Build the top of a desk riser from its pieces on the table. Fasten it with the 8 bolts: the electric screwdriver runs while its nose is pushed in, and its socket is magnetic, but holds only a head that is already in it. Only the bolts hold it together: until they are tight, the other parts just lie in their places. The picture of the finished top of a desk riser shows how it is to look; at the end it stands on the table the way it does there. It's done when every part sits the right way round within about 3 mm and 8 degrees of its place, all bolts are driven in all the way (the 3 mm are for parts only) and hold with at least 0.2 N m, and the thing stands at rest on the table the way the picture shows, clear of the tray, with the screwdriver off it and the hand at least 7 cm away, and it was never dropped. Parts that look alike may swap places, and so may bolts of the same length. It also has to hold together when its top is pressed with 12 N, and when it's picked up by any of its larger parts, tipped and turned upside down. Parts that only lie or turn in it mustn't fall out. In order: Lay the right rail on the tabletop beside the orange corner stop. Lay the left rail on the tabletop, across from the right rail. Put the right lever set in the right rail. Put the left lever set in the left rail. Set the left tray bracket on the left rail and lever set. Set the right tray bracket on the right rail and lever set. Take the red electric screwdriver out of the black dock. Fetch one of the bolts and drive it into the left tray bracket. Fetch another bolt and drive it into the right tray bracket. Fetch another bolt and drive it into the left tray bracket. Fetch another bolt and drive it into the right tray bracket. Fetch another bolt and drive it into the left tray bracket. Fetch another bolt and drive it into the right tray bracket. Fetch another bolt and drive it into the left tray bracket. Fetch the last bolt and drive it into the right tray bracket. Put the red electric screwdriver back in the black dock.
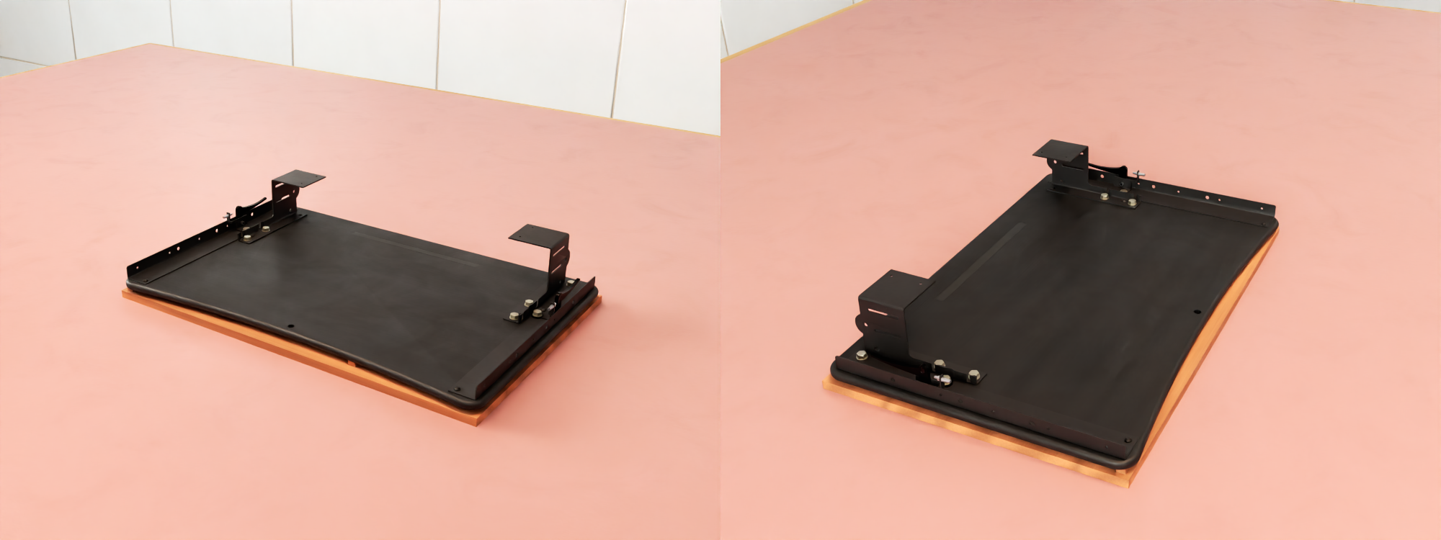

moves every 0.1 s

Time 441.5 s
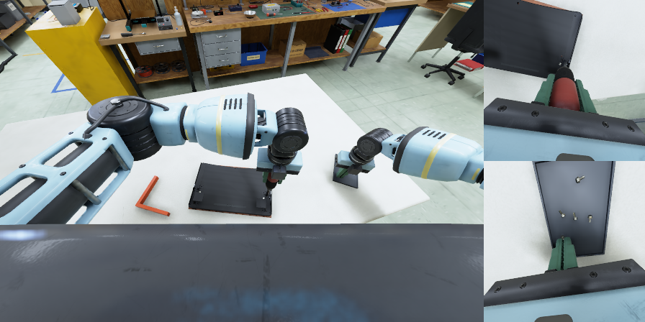C556 R604649332500600500596500473002e631556271 L525614309500600499599500489036e449553306 E500556

hold
hold
hold
hold
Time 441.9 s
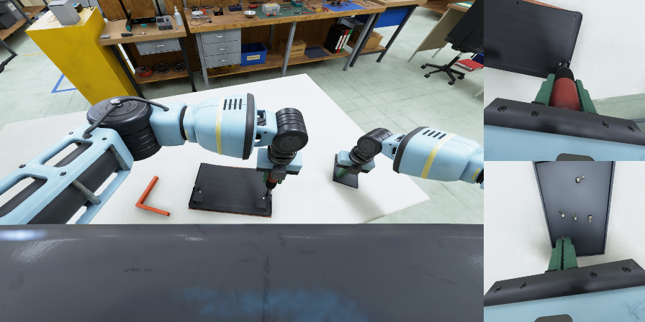C556 R604649332500600500596500473002e631556271 L525614309500600499599500489036e449553306 E500556

hold
hold
R501501500
R501499500 L500504500
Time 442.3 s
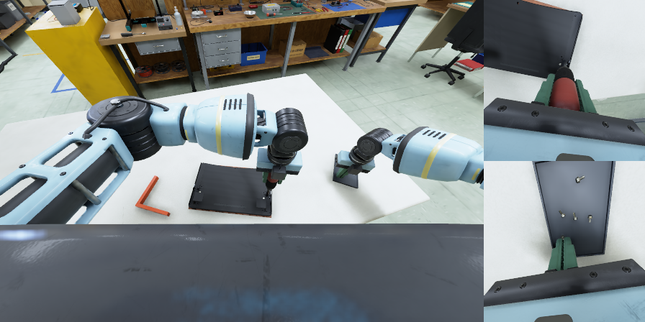C556 R604649332500600500596500473002e631556271 L525614309500600499599500489036e449553306 E500556

R501493500
R500486501
R500479501
R501475500e505486496
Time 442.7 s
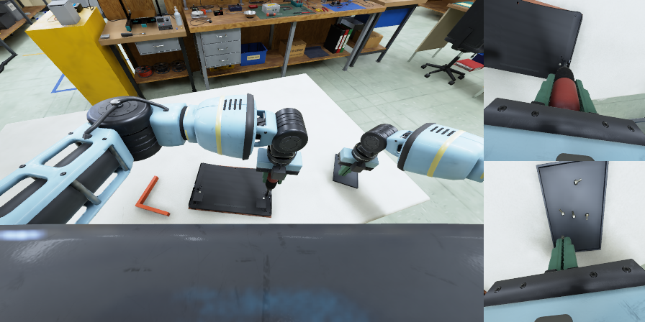C556 R604644332500600500596500473002e633554269 L525614309500600499599500489036e449553306 E500556

R501474500
R500477500 L500504500
R500484500
R500490501
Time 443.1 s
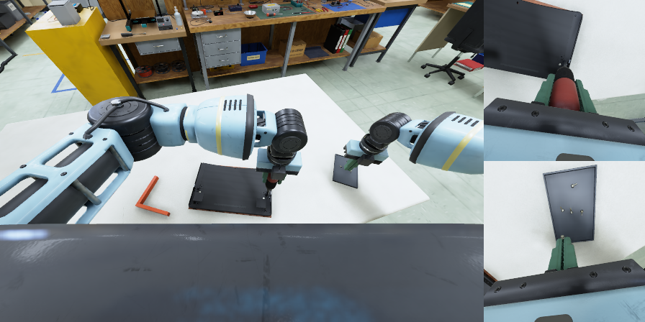C556 R604633333500600500596500473002e635549268 L525614309500600499599500489036e449554306 E500556

R500495501 L501503499
hold
hold
L500504500
